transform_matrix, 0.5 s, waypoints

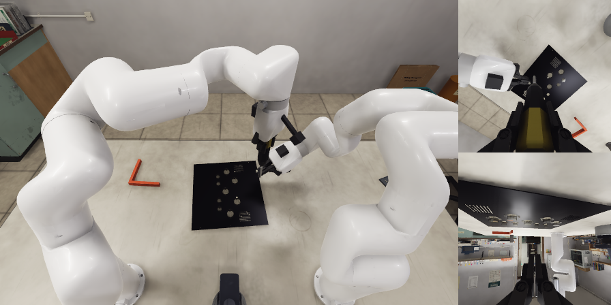R 432 -128 117, -31 83 -46, -94 -35 0, 2. L 390 -111 317, -1 0 -100, -70 71 0, 33. Camera -82 0 806, 66 0 -75, 0 -100 0
right matrix: 0.158 -0.938 -0.308 0.432 -0.436 -0.347 0.831 -0.128 -0.886 0.003 -0.464 0.117; gripper: 0.002
left matrix: -0.710 -0.705 -0.006 0.390 -0.705 0.710 0.000 -0.111 0.004 0.004 -1.000 0.317; gripper: 0.033

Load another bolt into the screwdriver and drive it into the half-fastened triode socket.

right matrix: 0.158 -0.938 -0.308 0.409 -0.436 -0.347 0.831 -0.133 -0.886 0.003 -0.464 0.119; gripper: 0.000
left matrix: -0.812 -0.584 -0.006 0.390 -0.584 0.812 0.001 -0.111 0.004 0.004 -1.000 0.318; gripper: 0.000
